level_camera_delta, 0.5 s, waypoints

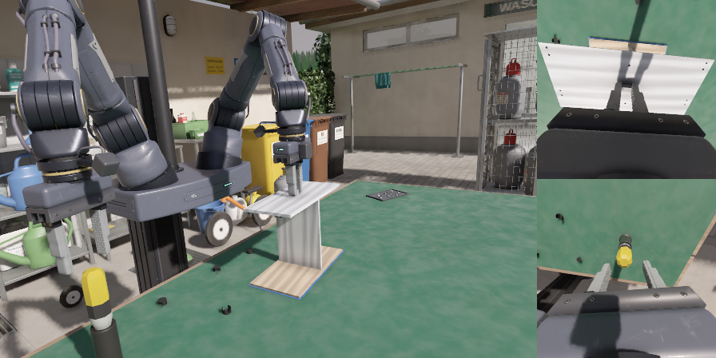R -296 212 492, 0 100 0, -38 0 -93, 58. L 50 223 837, 1 100 -1, 54 0 84, 17. Base. Camera 436, -2 23 97, 100 7 0

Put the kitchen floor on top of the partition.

R500500500 L500500502500500500483
